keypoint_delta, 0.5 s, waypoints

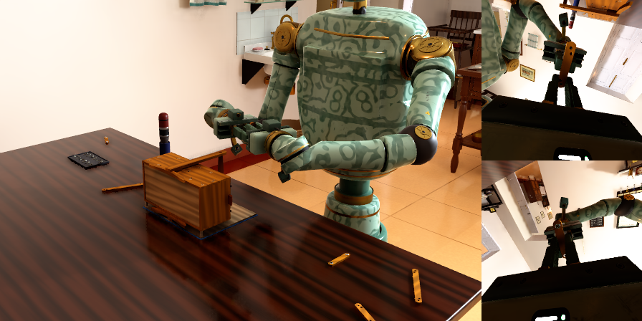R 29 446 1333, 40 0 -92, 92 0 40, 13. L 37 417 1315, -40 0 91, -91 0 -40, 14. Base. Camera 757, 0 36 93, 100 -1 0

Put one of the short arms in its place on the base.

R499499500513501506489501496 L500499500488501495513502505
